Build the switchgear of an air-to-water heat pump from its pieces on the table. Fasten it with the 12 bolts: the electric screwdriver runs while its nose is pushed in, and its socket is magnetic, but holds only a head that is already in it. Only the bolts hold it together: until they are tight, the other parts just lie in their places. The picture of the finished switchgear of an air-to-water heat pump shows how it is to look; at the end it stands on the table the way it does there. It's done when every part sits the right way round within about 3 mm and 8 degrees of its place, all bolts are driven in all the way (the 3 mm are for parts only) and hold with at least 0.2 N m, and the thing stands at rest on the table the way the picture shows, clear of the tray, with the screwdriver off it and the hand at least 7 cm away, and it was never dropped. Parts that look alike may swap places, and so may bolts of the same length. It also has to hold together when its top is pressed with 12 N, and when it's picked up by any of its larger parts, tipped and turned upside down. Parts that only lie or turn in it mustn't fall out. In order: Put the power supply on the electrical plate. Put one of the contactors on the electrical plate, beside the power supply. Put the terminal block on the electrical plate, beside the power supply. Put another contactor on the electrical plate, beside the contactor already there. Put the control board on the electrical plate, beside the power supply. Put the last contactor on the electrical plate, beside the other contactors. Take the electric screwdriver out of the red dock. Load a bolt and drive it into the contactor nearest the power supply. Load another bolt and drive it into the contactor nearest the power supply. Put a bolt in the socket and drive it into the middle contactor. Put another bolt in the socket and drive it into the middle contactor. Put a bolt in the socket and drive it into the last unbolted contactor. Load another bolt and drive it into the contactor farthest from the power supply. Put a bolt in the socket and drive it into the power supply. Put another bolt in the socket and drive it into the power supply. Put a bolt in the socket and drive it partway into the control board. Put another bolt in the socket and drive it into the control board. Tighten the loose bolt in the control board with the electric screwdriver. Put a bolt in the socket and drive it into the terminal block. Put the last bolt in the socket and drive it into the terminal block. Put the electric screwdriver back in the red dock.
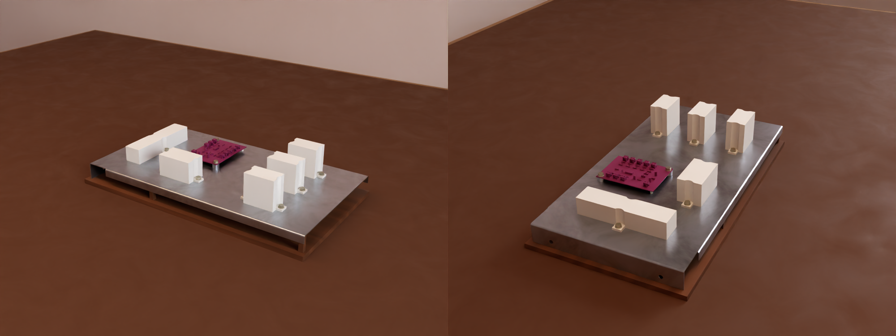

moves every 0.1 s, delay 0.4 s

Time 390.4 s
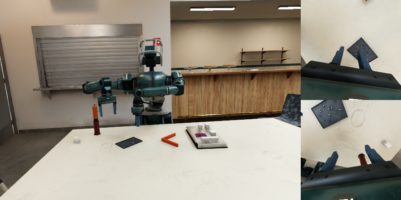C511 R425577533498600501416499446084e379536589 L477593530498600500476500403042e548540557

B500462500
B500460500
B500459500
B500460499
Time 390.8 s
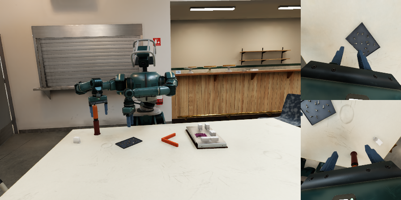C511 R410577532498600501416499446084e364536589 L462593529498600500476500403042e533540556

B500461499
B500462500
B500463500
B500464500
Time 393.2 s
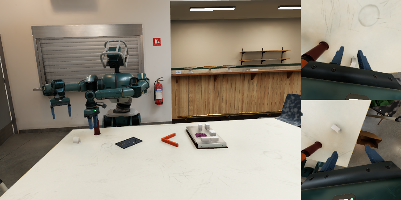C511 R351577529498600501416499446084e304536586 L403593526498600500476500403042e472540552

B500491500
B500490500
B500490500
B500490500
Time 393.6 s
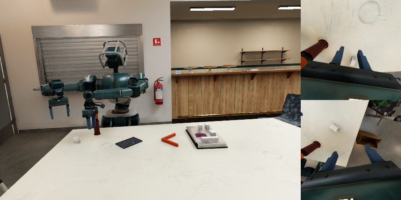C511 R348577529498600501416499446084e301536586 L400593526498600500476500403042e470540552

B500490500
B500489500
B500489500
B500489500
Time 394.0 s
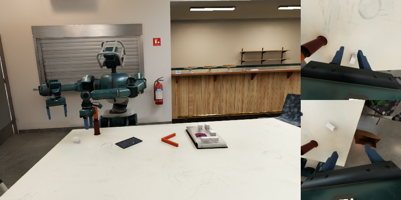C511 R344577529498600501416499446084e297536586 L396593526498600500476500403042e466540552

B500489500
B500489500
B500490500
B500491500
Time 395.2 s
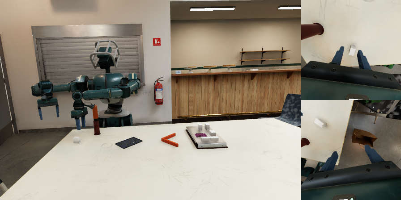C511 R331577528498600501416499446084e284536585 L383593525498600500476500403042e453540551

B500499500
hold
hold
hold
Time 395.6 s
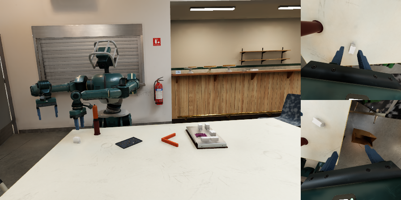C511 R329577528498600501416499446084e282536585 L381593525498600500476500403042e451540551

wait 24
B500499500
B499498500
B499497500
hold
hold
hold
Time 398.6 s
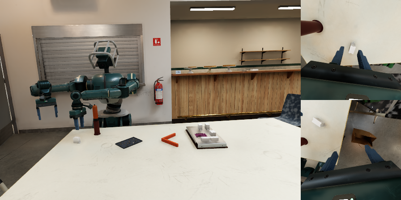C511 R329577528498600501416499446084e282536585 L381593525498600500476500403042e450540551

hold
hold
hold
hold
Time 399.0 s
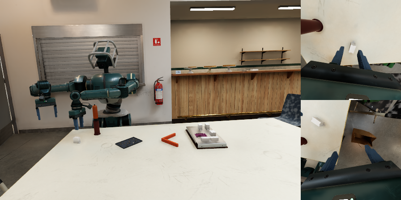C511 R328577528498600501416499446084e281536585 L380593525498600500476500403042e449540552

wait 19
B499499500
B494493500
B487487500
B484484500
B489489500
hold
hold
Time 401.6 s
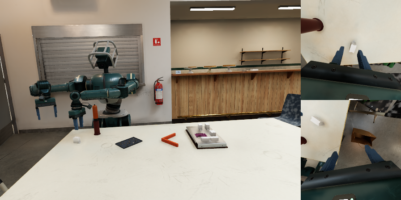C511 R327577530498600501416499446084e280536586 L379593526498600500476500403042e449540552

hold
hold
hold
hold
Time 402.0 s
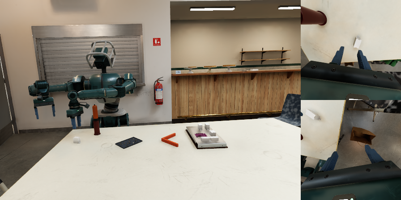C511 R322577534498600501416499446084e275536590 L374593530498600500476500403042e444540557

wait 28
L500505497500501500500
L499511493
L498518490500502500500
L498523487500504500500
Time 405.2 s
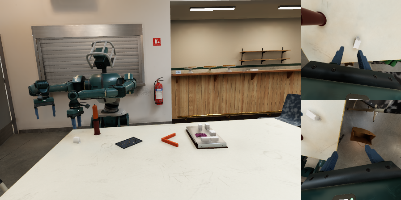C511 R323577533498600501416499446084e275536590 L375593530498600500476500403042e444540557

L499525489
L500524493500502500500
L500522497
L500518499
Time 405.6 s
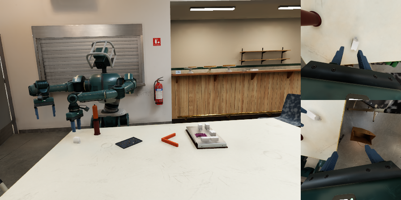C511 R323577533498600501416499446084e275536590 L374599527498600500473500404042e442542557

L501514499
L500510500
L500505500
L500502500
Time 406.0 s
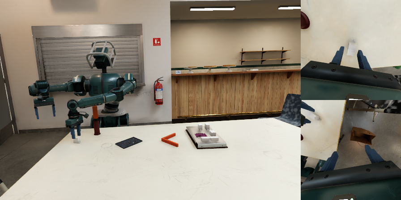C511 R323577533498600501416499446084e275536590 L374608524498600501470500404042e439547558

L500500499500500500472
L500500500
hold
hold
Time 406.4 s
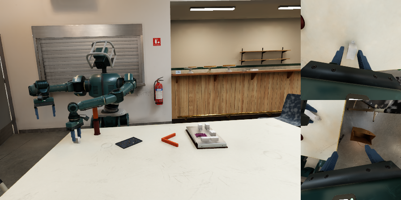C511 R323577533498600501416499446084e275536590 L374612524498600501470500404042e439549559

hold
hold
hold
L500500500500500500490
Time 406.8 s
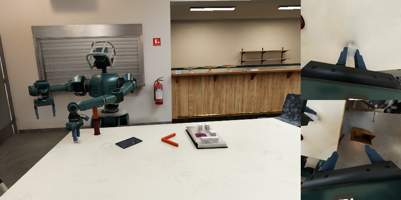C511 R323577533498600501416499446084e275536590 L374612524498600501470500404022e439549559

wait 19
L501493500
L501483500
L502470499
L503459498500499500500
L512457495500497500500
L525463492500494500500
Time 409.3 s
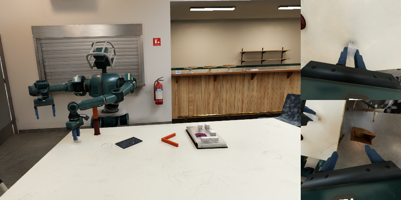C511 R323577533498600501416499446084e275536590 L375610524498600501470500404021e439549559

L537475488501491500500
L544485486501489500500
L546491485500487500500
L548493485500487500500
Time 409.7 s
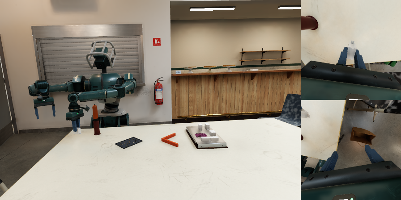C511 R323577533498600501416499446084e275536590 L378594523498600500473499404021e443541557

L549494485500487500500
L549494486500487499500
L549493486500487499500
L549493485501487500500
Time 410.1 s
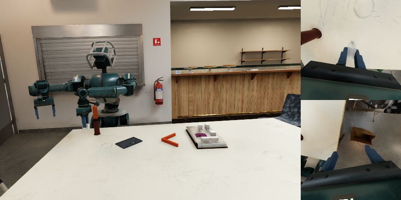C511 R323577533498600501416499446084e275536590 L397588517497600500490499400021e458537555

L548493484501487500500
L546492485500487500500
L547493485499487500500
L549495485500487500500
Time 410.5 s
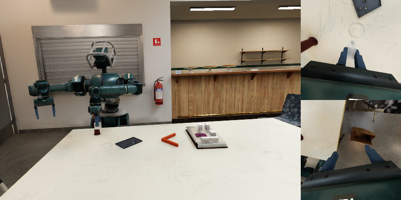C511 R323577533498600501416499446084e275536590 L417585511498600499509499400021e474536557

L550495485500487499500
L550494485500487499500
L550493486500487500500
L549494487500487500500
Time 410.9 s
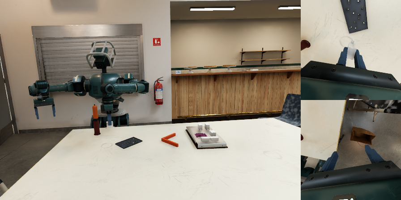C511 R323577533498600501416499446084e275536590 L437582505497600499528500404021e485534560

L550495491500487499500
L550496496500487499500
L552498502499486500500
L552501508499486500500
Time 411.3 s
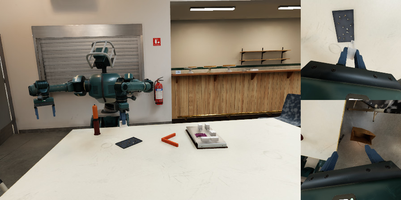C511 R323577533498600501416499446084e275536590 L458579499497600499546500411021e493533563

L550504514500487500500
L547505519501487500500
L545505522501487500500
L546506523500487500500
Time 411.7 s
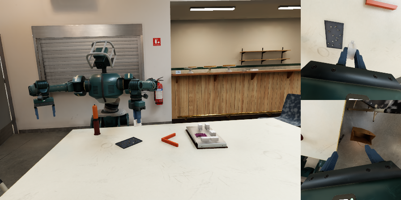C511 R323577533498600501416499446084e275536590 L480578499498600498563499422021e501532568

L546506522500488500500
L547506522500488500500
L546505522500488500500
L546505523500487500500
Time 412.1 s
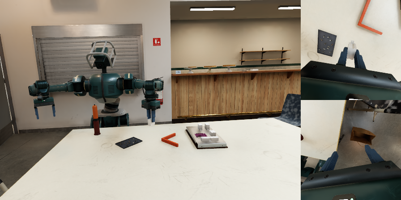C511 R323577533498600501416499446084e275536590 L500580507499600498577500436021e513534578

L546505523500487500500
L547504523500488500500
L547504523500488500500
L546504523500487499500
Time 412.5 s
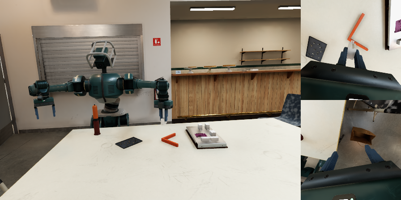C511 R323577533498600501416499446084e275536590 L519583517499600498587500451021e522535589

L546506524501487499500
L546506524500488500500
L545506523500488500500
L544505523500487500500
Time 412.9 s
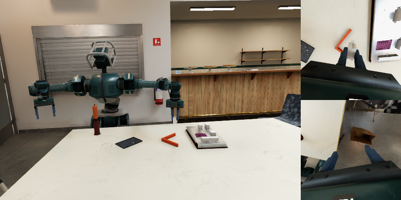C511 R323577533498600501416499446084e275536590 L539585526499600497595500468021e528535599

L540508521500488499500
L534514518500490499500
L525520513500493499500
L515525507500496500500
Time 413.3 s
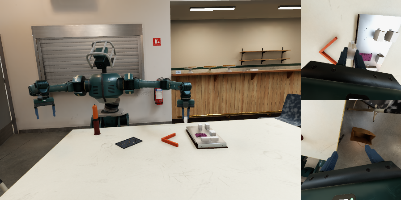C511 R323577533498600501416499446084e275536590 L558587536500600498599500486021e531536605

L506526502
L501524500
L500516500
hold
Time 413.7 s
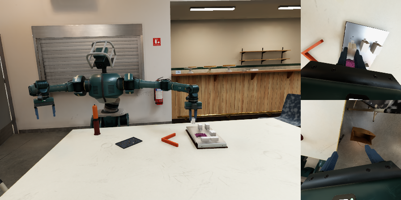C511 R323577533498600501416499446084e275536590 L571594544500600497600500499021e531537606

hold
hold
hold
hold
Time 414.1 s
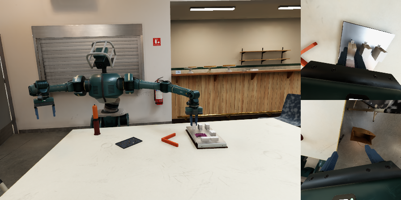C511 R323577533498600501416499446084e275536590 L572602544500600498600500499021e530541604

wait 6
L499501500
L498502501
L497504501
L497504501
L498504501500499501500
L499503501
